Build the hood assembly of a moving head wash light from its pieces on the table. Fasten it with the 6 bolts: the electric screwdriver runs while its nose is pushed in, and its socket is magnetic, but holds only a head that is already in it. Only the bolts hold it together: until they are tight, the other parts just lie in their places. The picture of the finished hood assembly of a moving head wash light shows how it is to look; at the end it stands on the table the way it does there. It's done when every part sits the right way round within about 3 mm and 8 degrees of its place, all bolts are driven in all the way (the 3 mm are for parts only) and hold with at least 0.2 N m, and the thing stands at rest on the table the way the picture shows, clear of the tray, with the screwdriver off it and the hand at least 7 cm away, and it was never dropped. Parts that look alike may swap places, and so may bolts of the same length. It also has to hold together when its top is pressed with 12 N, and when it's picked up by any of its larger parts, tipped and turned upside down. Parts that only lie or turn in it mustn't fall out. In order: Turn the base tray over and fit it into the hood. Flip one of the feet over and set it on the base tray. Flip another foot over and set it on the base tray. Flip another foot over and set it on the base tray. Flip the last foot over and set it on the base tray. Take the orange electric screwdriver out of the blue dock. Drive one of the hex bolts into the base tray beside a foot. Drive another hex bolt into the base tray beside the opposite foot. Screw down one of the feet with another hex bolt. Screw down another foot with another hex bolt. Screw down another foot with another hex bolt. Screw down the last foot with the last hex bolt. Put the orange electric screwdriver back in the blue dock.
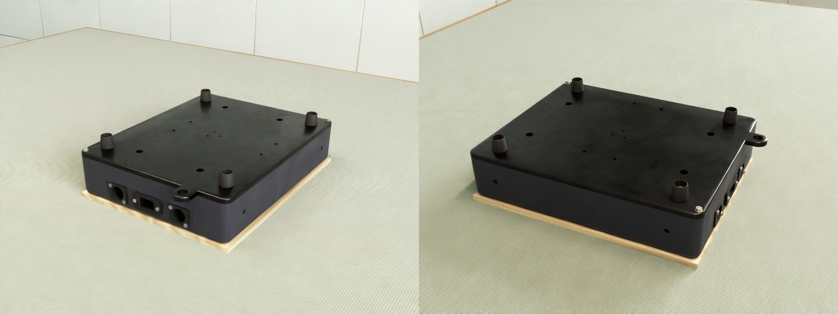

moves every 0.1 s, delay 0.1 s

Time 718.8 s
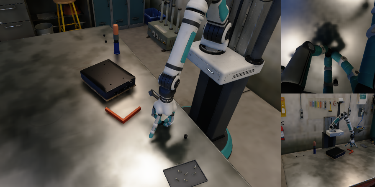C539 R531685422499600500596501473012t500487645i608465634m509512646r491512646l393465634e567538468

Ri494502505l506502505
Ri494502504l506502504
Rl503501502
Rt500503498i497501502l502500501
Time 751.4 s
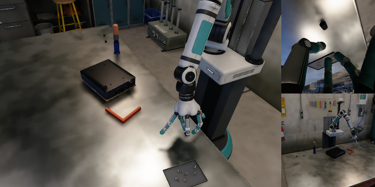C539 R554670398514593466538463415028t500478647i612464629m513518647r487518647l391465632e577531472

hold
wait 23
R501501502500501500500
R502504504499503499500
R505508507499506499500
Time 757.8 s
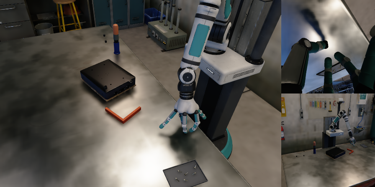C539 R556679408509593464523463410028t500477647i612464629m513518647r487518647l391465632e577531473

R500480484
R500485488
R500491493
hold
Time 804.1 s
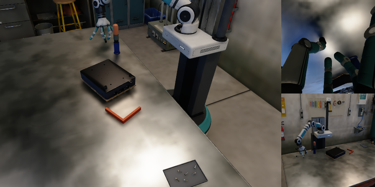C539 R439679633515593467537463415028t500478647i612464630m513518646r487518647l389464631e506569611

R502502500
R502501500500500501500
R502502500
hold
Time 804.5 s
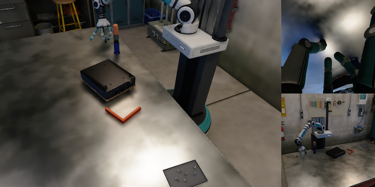C539 R439680633515593467538464415027t500480646i612464630m513518646r487518647l389464631e506569612

Rt500498501
hold
Rt500497502
Rt500496502
hold
R502501500t500495502
R501501502
R500501503t500494502
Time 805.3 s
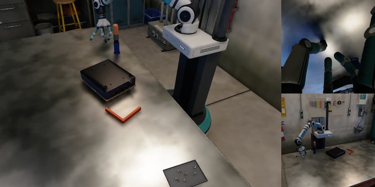C539 R439680633514593467538464415026t500480646i612464630m513518646r487518647l389464631e506569612

R500501504t500494503
R500501504t500494503
R500502504
R499501504t500501500
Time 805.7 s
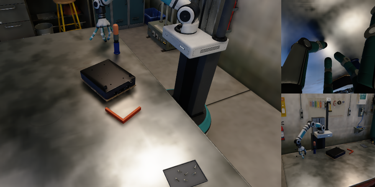C539 R438680635515593467538463415030t500475648i612464630m513518646r487518647l389464630e506571613

R499500504t500503498
R499499503t500503498
R499499503t500502499
R499497504
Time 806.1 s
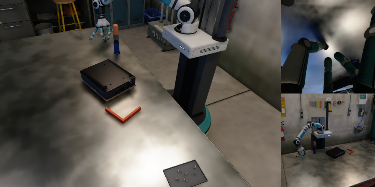C539 R438681637515593466538463415028t500477647i612464630m513518646r487518647l388464630e505573614

R499494504
R500490500
R501486494
R502481487
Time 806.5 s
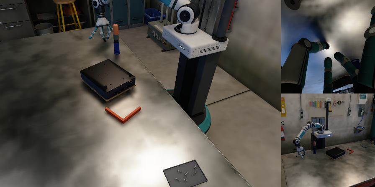C539 R437678638515593466538463415028t500478647i612464630m513518646r487518647l388464630e506572613

R502478484
R503482486
R503489490
R501494495
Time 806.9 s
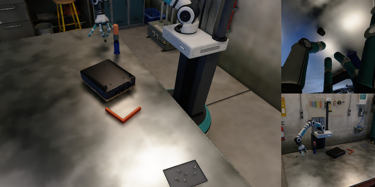C539 R437672633515593467538464415028t500478647i612464630m513518646r487518647l388464630e507566610

hold
R501499500
hold
hold
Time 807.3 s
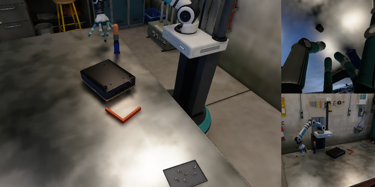C539 R437670632515593467538463415028t500478647i612464630m513518646r487518647l388464630e508565610

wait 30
R501500500
R501503502
R502508504500501500500
R502514507500502500500
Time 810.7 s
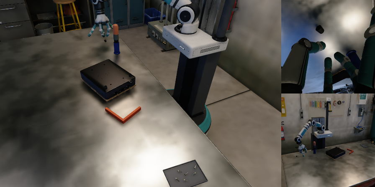C539 R437672632515593466538463415028t500478647i612464630m513518646r487518647l388464630e507565610

R502514507500502500500
R501509505500502500500
R501504502
R501501501
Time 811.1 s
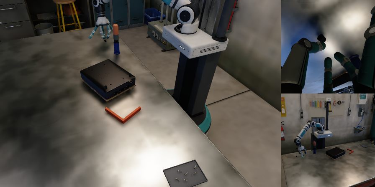C539 R438677635514593466535463414028t500478647i612464630m513518646r487518647l388464630e506570612

hold
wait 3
R502501499
R502504499
R501504499
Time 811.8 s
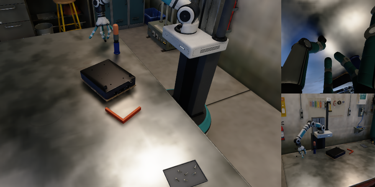C539 R438678635514593466535463414028t500478647i612464630m513518646r487518647l388464630e506570612

R501503499
R501502500
R501502500
hold
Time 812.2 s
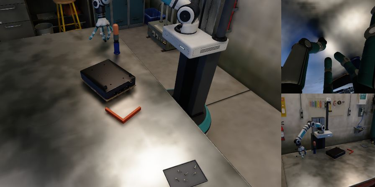C539 R438679635514593466535463414027t500479646i612464630m513518646r487518647l388464630e506571613

hold
Rt500497501
hold
hold
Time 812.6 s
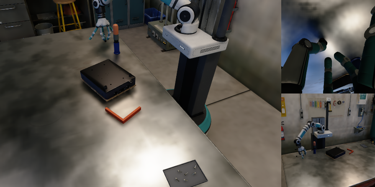C539 R438680635514593466535463414026t500480646i612464630m513518646r487518647l388464630e506571613

Rt500496502
hold
R501500501t500495502
R500501503
R500501504t500495503
R500500505t500494503
R500501505t500493504
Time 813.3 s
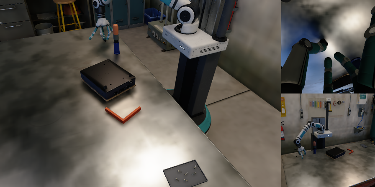C539 R437680636514593466535463414026t500481645i612464630m513518646r487518647l388464630e506572613

R500502504t500492503
R500503503t500493503
R500503503500500500500
R500501503
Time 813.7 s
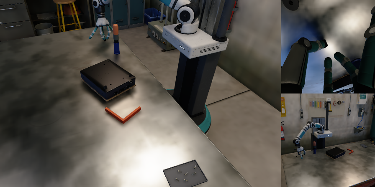C539 R437680638514593466535463414030t500474648i612464630m513518646r487518647l388464630e505574614

R499500503t500501500
R498496505t500504498
R499494505t500505498
R499491502
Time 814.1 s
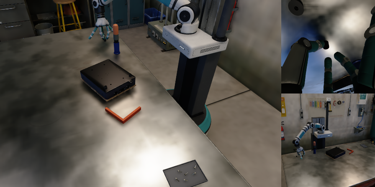C539 R436680640514593466535463414030t500475648i612464630m513518646r487518647l388464630e505576615

R500488496
R502482488
R503479483
R503481484
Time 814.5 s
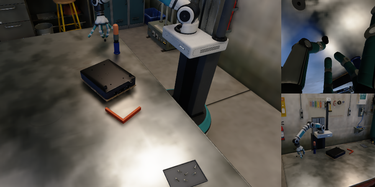C539 R435676639514593466535463414028t500478647i612464630m513518646r487518647l388464630e506573614

R503488489
R502494495
hold
R501498500
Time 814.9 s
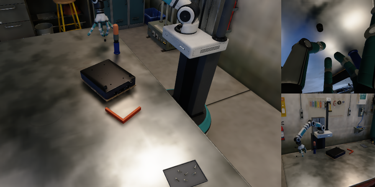C539 R436671634514593466535464414028t500478647i612464630m513518646r487518647l388464630e507567611

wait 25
R501499500501500500500
R501501501503499501500
R501503503507497503500
R502507506512494506500
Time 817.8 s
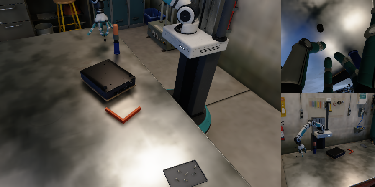C539 R436671635513594469536466413028t500478647i612464630m513518646r487518647l388464630e508565610

R502510508516491508500
R502513509518489509500
R502515510517489509500
R501517506512492507500
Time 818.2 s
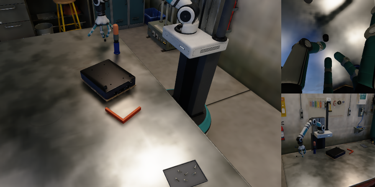C539 R436676639505600492550491414028t500478647i612464630m513518646r487518647l388464630e510558605

R501518503506495504500
R501516501
R501511500
hold
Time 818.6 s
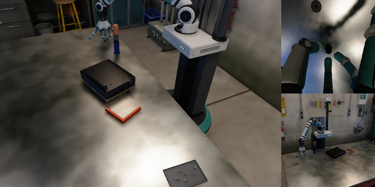C539 R436684641500600500556500417028t500478647i612464630m513518646r487518647l388464630e509560605

hold
R501498500
hold
hold
hold
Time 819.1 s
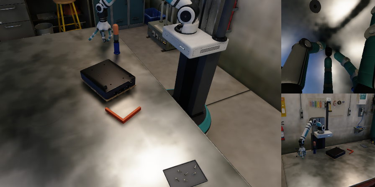C539 R436684641500600500556500417028t500478647i612464630m513518646r487518647l388464630e509560605

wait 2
Rt500502500i501500499m499499500r501499500l499500499
Rt500506500m497496500r503496500
hold
Rt500505500m497496500r503496500l498499498
Rt500502499m499499499r501498499l498499498
Rt500505497i499500500m498497498r503496498l501500500
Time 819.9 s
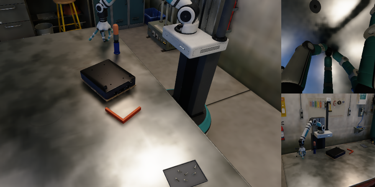C539 R436684641500600500556500417017t500484647i611464631m510514647r490514647l389464631e509560605

Rt500504498i497501502l503501503
Rt500504499i497501503m498497499l504501504
Ri498500501l503501502
Rl503501502
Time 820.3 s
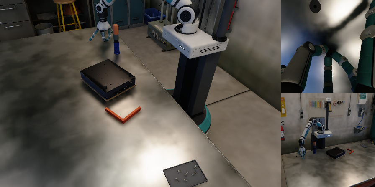C539 R436684641500600500556500417012t500487646i606466636m509513645r492512646l392465634e509560605

Ri500499500l503501502
Ri502500499l505502504
Rt500503498l505502504
Ri501500499
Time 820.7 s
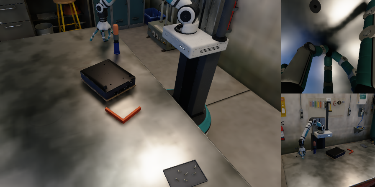C539 R436684641500600500556500417012t500487646i603466637m509513646r492512646l397466637e509560605

Rl501500501
Ri499500500
Ri498501502l499499499
Ri496501503l497499497
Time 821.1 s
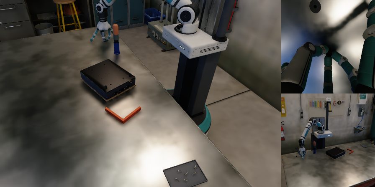C539 R436684641500600500556500417012t500488646i603467637m509513646r492512646l399467639e509560605

Ri497501502
R502494500i501499499
R502488499501501500500
R501475497501504500500
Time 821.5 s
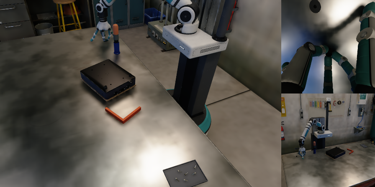C539 R436683641500600500556500417012t500488646i599468640m509513646r492512646l400468640e509558605

R501464495500508500500i504499497
R502455493500513500500
R502452490500517500500
R502450488500519500500m498497498
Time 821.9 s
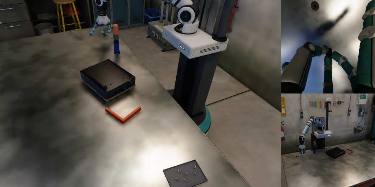C539 R436668639500600501543501410012t500488646i602467639m509513646r492512646l400468640e515549601

R503450487499520500500
R503449488499520500500
R503447488500520499500
R503447487500521499500m498498499
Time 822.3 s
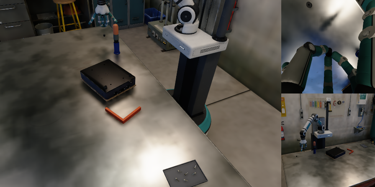C539 R437646634499600501515501401012t500487646i602467639m509512645r492512646l400468640e523540596

R503449484500522500500
R505456476500523500500
R506463467500524500500
R508475459499524500500
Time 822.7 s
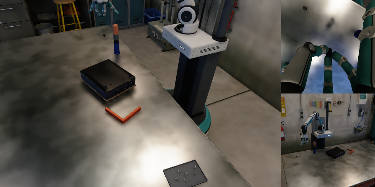C539 R438628627499600502486501401012t500487646i602467639m509513646r492512646l400468640e528534591

R509485454499524500500
R510492451499523499500m498497498
R510495449500521499500
R509499449500520500500
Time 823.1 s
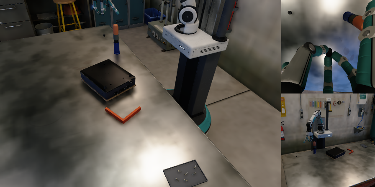C539 R441621608500600501452501412012t500487646i602467639m509513646r492512646l400468640e535528583

R509500450499520500500
R508500450499521500500
R507499450499521500500
R508499449500521500500
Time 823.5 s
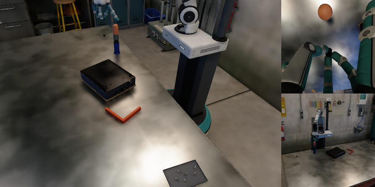C539 R445621586500600501428501430012t500487646i602467638m508512645r491512646l400468640e540525576

R509499449500521500500
R509504449499521500500
R508509451499522500500
R508518456499524500500m499497499
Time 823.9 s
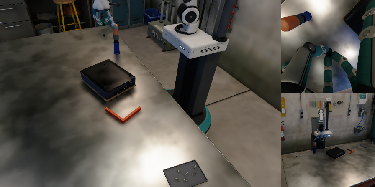C539 R448622564500600502410500456012t500487646i602467638m508512645r491512646l400468640e543524570

R507527461499525500500
R506536469499524500500
R506543477499522500500m498497498
R504546483499521500500
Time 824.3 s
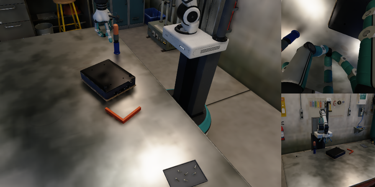C539 R451635545500600501400500494012t500487646i602467638m509512646r492512646l400468640e538527564

R504546486499520500500
R503544487500518501500
R503539490500515501500
R502529493500509501500m498498499
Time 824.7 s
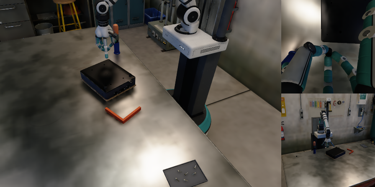C539 R452653539500600501402500519012t500487646i602467638m509512645r491512646l400468640e532531561

R501518497499504500500
R501508500
hold
R501499501500500501500m498497498
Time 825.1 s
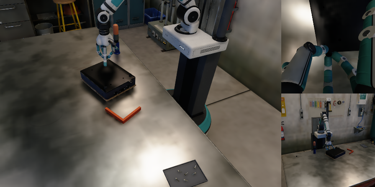C539 R452662537500600500404500528012t500487645i602467638m509513646r491512646l400468640e527534559

hold
hold
R500499501
hold
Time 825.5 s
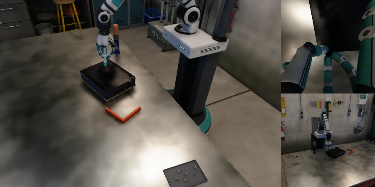C539 R452662537500600500404499528012t500487646i602467638m508512645r491512646l400468640e527534559

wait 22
R502501501
R504504503
R506508504
R507511503
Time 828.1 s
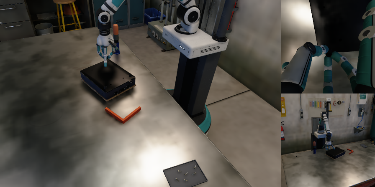C539 R453663538500600500404500528012t500487646i602467638m508512645r491512646l400468640e527534559

R506511502
R505508502
R503505502
R501504501r502499500
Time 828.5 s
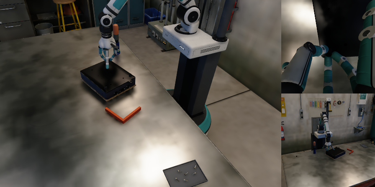C539 R455668538500600500404500528012t500487646i602467638m508512645r491512646l400468640e526535558

R500503501
Rr502499499
hold
hold
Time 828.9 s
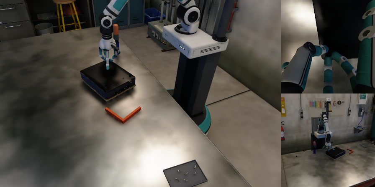C539 R455669539500600500404500528011t500487646i602467638m509512645r492512646l400468640e526535558

hold
hold
Rt500501500i501500499m499499500r501499500l498499498
Rt500499500i501500500m500499500r500499500l499500500
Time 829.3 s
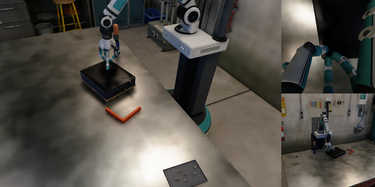C539 R455669539500600500404500528011t500487646i602467638m509512645r492512646l401468640e526535558

Rm500501500r500501500
Rm500501500r499501500
Rt500499500m501501500r499502500
Ri499500501m501501500l501500501
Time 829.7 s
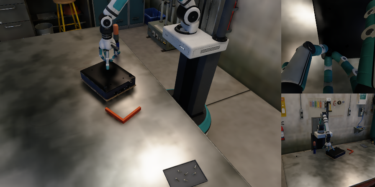C539 R455669539500600500404499528013t500486646i602467638m509513646r491512646l400468640e526535558

Rt500496500i498500502m503504500r498504500l500499500
Rt500495500i503499498r497503500l497499498
Rt500495500i507498494r497503500l493498495
Rl494498496
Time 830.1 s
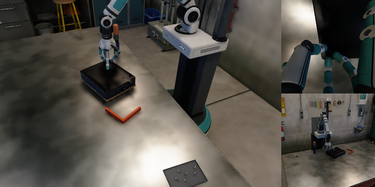C539 R455669539500600500404500528022t500481646i603466638m512516646r489515646l399467639e526535558

Rt500498501i507498494m501501501l495499496
Ri507498493r499501501l495498496
Rl493498494
hold
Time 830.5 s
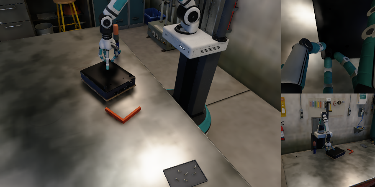C539 R455669539500600500404500528026t500479647i609465633m513518647r488517646l393465634e526535558

Ri502499498l497499497
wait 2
Ri504499496l497499497
hold
Ri503499498
hold
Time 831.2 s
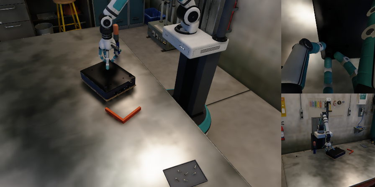C539 R455669539500600500404500528027t500479647i608465633m513518647r487518647l389464631e526535558

Ri504499496
Ri503499497
hold
hold
